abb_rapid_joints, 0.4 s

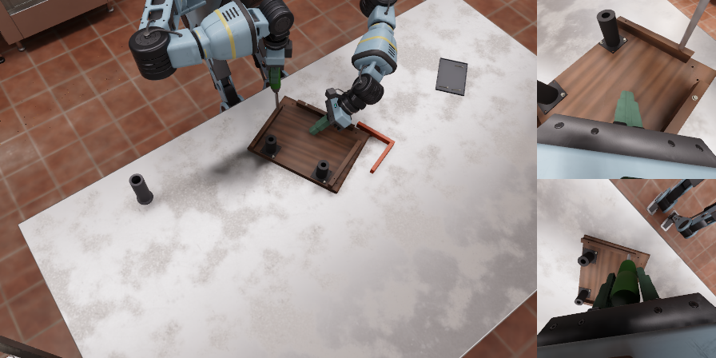R joints 128 42 -89 122 -80 92 26, 412 -154 970, 0 0 -100, -81 58 1, 36. L joints 100 7 -90 57 -59 58 -96, 543 -93 792, -24 -69 -69, -81 53 -25, 0. Torso joints 382. Base. Camera 1117 -696 1961, -39 29 -88, 59 81 1
T_ROB_R: MoveAbsJ [128.1,41.9,-88.7,122.0,-80.4,92.4,26.1], vmax, fine, tool0;
T_ROB_R: g_MoveTo 35.9;
T_ROB_L: MoveAbsJ [99.9,7.3,-89.8,57.1,-58.9,58.5,-96.0], vmax, fine, tool0;
T_ROB_L: g_MoveTo 0.0;
Set_torso [382.1];
Set_base [0.0,0.0,0.0];

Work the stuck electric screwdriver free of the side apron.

T_ROB_R: MoveAbsJ [126.8,41.4,-87.5,120.8,-81.1,93.7,8.2], vmax, fine, tool0;
T_ROB_R: g_MoveTo 35.8;
T_ROB_L: MoveAbsJ [99.1,6.4,-90.8,55.3,-59.7,58.6,-96.3], vmax, fine, tool0;
T_ROB_L: g_MoveTo 0.2;
